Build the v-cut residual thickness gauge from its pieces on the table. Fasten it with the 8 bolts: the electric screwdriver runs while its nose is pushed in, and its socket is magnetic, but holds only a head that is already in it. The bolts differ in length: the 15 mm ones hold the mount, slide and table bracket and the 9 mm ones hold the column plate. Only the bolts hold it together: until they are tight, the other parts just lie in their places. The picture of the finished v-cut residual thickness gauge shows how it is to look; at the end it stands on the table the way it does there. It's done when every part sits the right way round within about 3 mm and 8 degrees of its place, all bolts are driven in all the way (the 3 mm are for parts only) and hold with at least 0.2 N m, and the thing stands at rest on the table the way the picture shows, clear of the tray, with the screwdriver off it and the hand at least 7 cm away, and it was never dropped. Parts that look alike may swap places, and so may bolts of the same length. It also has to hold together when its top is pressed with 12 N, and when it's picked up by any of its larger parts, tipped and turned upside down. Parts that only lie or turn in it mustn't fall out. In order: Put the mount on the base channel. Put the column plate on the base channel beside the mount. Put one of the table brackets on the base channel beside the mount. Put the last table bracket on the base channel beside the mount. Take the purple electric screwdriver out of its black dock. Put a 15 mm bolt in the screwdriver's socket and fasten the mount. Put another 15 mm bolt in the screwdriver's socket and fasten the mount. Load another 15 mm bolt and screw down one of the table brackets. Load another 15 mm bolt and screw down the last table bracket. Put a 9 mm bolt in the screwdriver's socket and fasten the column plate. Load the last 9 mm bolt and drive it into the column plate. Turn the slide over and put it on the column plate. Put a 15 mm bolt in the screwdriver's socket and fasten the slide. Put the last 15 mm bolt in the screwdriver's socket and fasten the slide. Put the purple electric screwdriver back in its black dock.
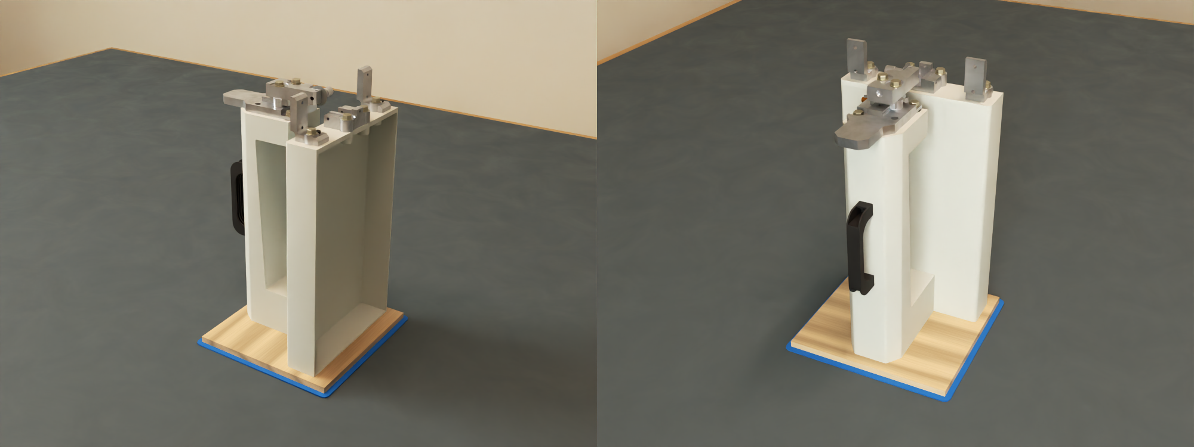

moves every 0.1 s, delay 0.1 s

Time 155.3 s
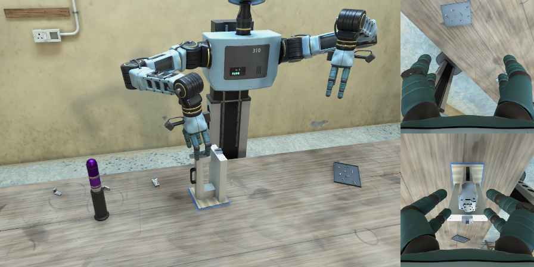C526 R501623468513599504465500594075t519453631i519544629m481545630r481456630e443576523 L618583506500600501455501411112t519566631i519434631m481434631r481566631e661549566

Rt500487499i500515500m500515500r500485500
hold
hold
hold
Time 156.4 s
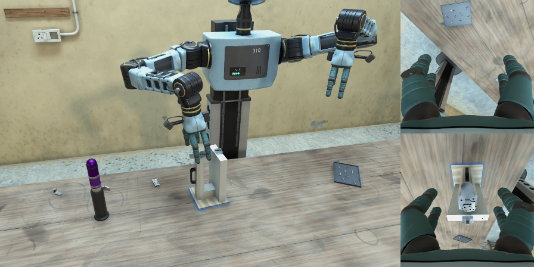C526 R499622468513599504471500596092t519447631i519554631m481555631r481446632e442576524 L619583506500600501455501411112t519566631i519434631m481434631r481566631e662549566

R477494503503529502500t500512500i500489500m500489500r500511500
R472495504503535503500t500513500i500488500m500488500r500512500
R469498504504538503500t500513500i500487500m500488500r500512500
R467501505504540503500t500512500i500488500m500488500r500511500
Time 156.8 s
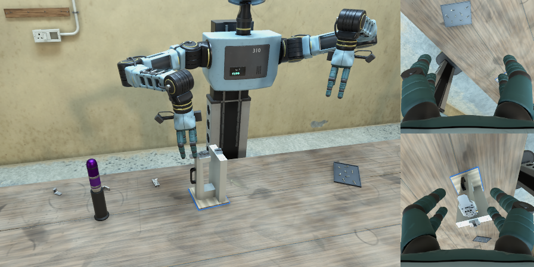C526 R490621469511599503510496599063t519462631i519541631m481541631r481458631e438575528 L618583506500600501455501411112t519566631i519434631m481434631r481566631e662549566

R466503505504540503500t500512500i500488500m500488500r500512500
R466504505503540503500t500512500i500488500m500488500r500512500
R467504505503540503500t500512500i500488500m500488500r500512500
R468506505503540503500t500510500i500488500m500488500r500512500
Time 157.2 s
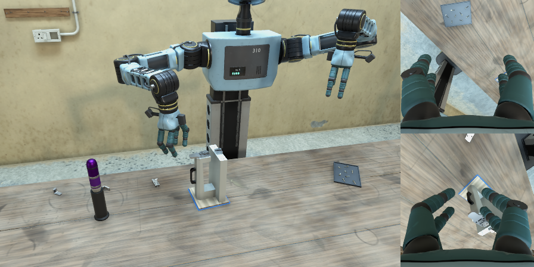C526 R478622470509600502555493583034t519477631i519527631m481528631r481472631e433574534 L618583506500600501455501411112t519566631i519434631m481434631r481566631e661549566

R469507505503540503500t500505500i500489500m500489500r500512500
R469507505503540503500t500503500i500495500m500495500r500506500
R468507505503540503500t500501500
R468508505503540503500t500506499i500493498m500493498r500507498
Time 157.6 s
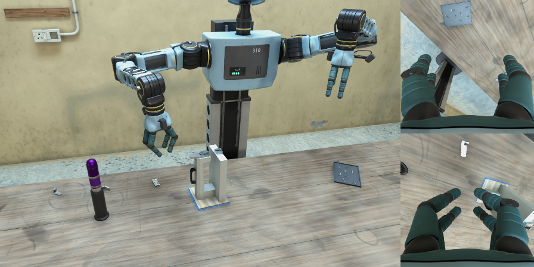C526 R467625471507600502588493548020t519483631i519519631m481519631r481481631e430573540 L618583506500600501455501411112t519566631i519434631m481434631r481566631e661549566

R468508504502540503500t500510497i500487495m500487495r500513495
R469509504502540502500i500486495m500486495r500514495
R469510505502540502500t500496501i500503501m500503501r500497501
R470511505502540502500
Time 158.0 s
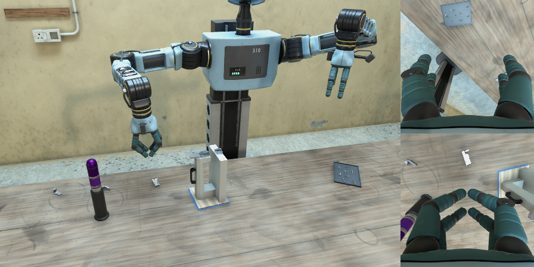C526 R456628472506600502600494501001t519490629i519508628m481508628r481492628e427573544 L618583506500600501455501411112t519566631i519434631m481434631r481566631e661549566

R470512505502540503500
R470513504502540503500m500504502
R470514504501540502500i500502501
R471514504501540502500
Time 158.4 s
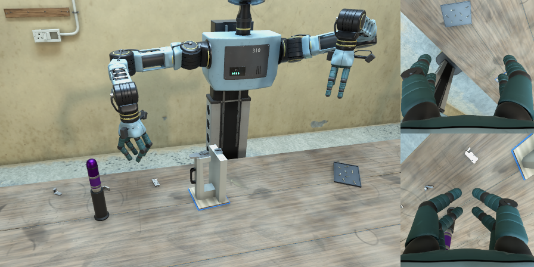C526 R445633473504600503589497455016t519484631i519516631m481516631r481484631e426572547 L618583506500600501455501411112t519566631i519434631m481434631r481566631e661549566

R472515504501540502500
R472516504501540502500
R473517504501540502500
R473518504500540502500
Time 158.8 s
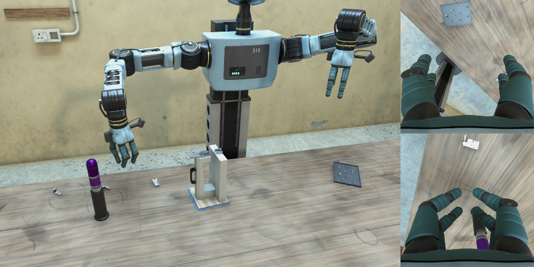C526 R436638474504600503563500422017t519483631i519517631m481517631r481484631e426572549 L618583506500600501455501411112t519566631i519434631m481434631r481566631e661549566

R475520504500540502500
R477522504500540502500
R479524504500540502500
R481527504500540502500
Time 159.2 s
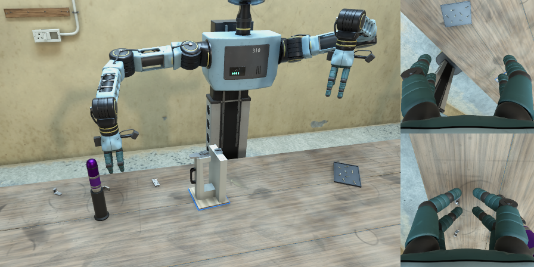C526 R427646476503600502519501402017t519483631i519517631m481517631r481484631e425572550 L618583506500600501455501411112t519566631i519434631m481434631r481566631e661549566

R484529504500540502500
R487530504500540502500
R491528503499537502500
R494524502499533502500
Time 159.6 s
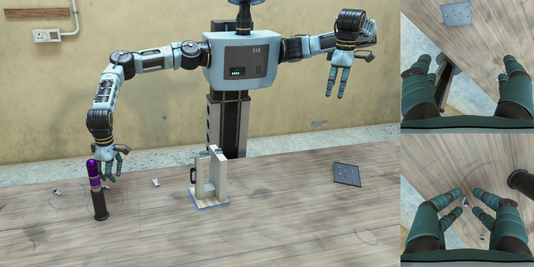C526 R422656476502600502472502404017t519483631i519517631m481517631r481484631e426574548 L618583506500600501455501411112t519566631i519434631m481434631r481566631e661549566

R497518502499525501500
R499513502499518501500
R499506502499510501500
R500502501
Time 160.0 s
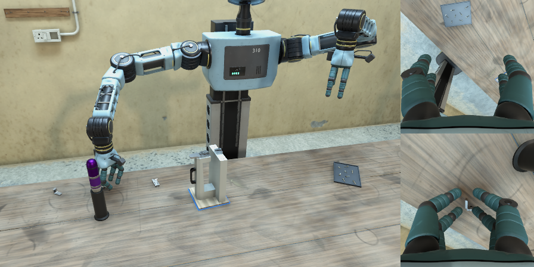C526 R420662477501600501445501417017t519483631i519517631m481517631r481484631e427576547 L618583506500600501455501411112t519566631i519434631m481434631r481566631e661549566

R500500501500501500500
R501499501
hold
hold
hold
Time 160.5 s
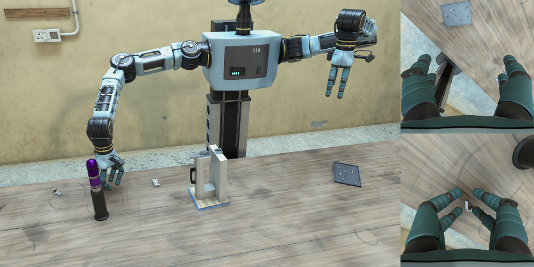C526 R420663477501600501443501418017t519483631i519517631m481517631r481484631e427577547 L618583506500600501455501411112t519566631i519434631m481434631r481566631e661549566

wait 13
R500501502
R500504502
R500509503501500499500
R500512503501499499500
R500513503
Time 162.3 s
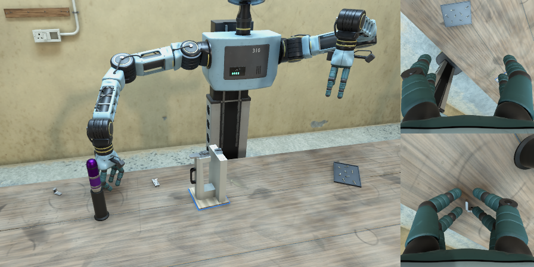C526 R420664477501600501443501418017t519483631i519517631m481517631r481484631e427577546 L618583506500600501455501411112t519566631i519434631m481434631r481566631e661549566

R500512502
R500510501
R500507501
R501504501
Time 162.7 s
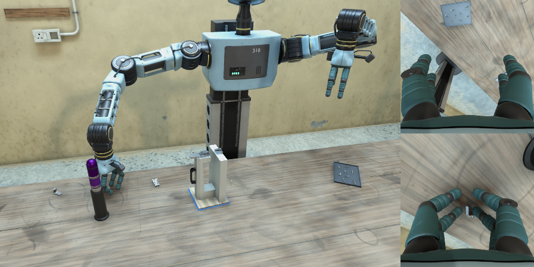C526 R420669478502600502444503417017t519483631i519517631m481517631r481484631e428579545 L618583506500600501455501411112t519566631i519434631m481434631r481566631e661549566

hold
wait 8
R500500502t500501500i500499500m500498499
Rt500505500i500495500m500495500r500504500
Rm500495500
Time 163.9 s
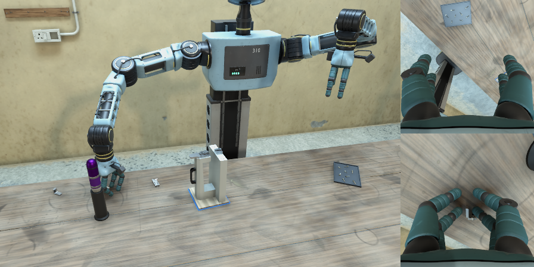C526 R420670478502600502444502417017t519484631i519517631m481516631r481484631e428580545 L618583506500600501455501411112t519566631i519434631m481434631r481566631e661549566

R501500501t500505500i500495500m500496500r500504500
Rt500505500i500495500m500495500r500504500
Rt500505500i500495500m500495500r500504500
Rt500505500i500495500m500495500r500504500
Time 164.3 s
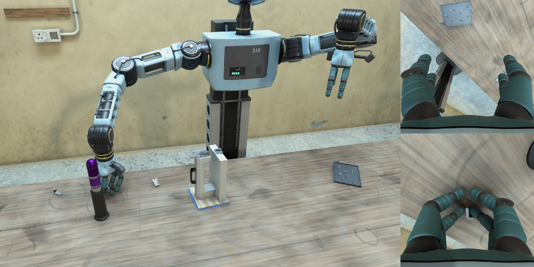C526 R420670478502600501444502417005t519490631i519511631m481512631r481488631e428580545 L618583506500600501455501411112t519566631i519434631m481434631r481566631e661549566

Rt500505500i500495500m500495500r500504500
Rt500503500i500496500m500497500r500502500
Rt500505497i500491496m500491496r500508496
Rt500512492i500480488m500480488r500520489
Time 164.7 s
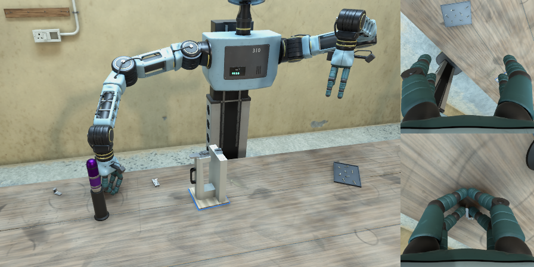C526 R420670478502600501444502417000t519494632i519508632m481509632r481490631e428580545 L618583506500600501455501411112t519566631i519434631m481434631r481566631e661549566

Rt500519488i500470479m500470480r500530481
Rt500520488i500469478m500469479r500531480
Rm500470479r500530479
Rt500519488
hold
R501498501r500530480
R501497501
R500495501
